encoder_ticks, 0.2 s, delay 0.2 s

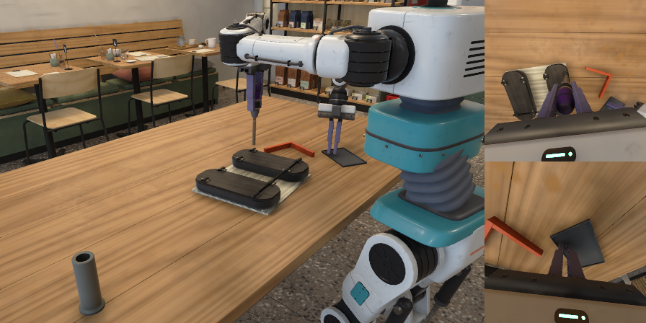R joints 65 34 -83 76 94 -78 -92, 459 -137 19, -25 29 -92, -76 -64 0, 10. L joints 90 23 -84 71 87 -95 -108, 561 139 205, 1 0 -100, 41 -91 0, 32. Torso joints 372. Base. Camera -483 880 565, 76 -51 -40, -55 -83 0
2789,2431,1102,2911,3123,1158,1000,10,3066,2312,1095,2856,3036,964,815,32,372,0,0,2048

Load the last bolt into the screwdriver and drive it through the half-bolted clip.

2789,2432,1100,2917,3117,1161,1005,0,3067,2311,1095,2856,3037,963,815,0,372,0,0,2048
